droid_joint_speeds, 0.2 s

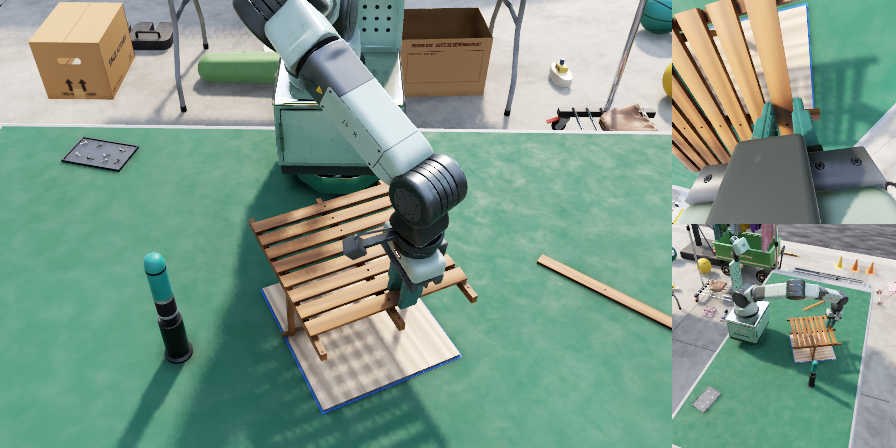R joints 12 61 49 80 -46 69 -72, 529 105 181, -13 -6 -99, 89 44 -14, 23. Camera 1165 22 910, -73 -2 -68, -2 100 0

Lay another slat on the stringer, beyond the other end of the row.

[-0.01, 0.02, -0.01, 0.00, -0.01, -0.02, 0.01, 1.00]
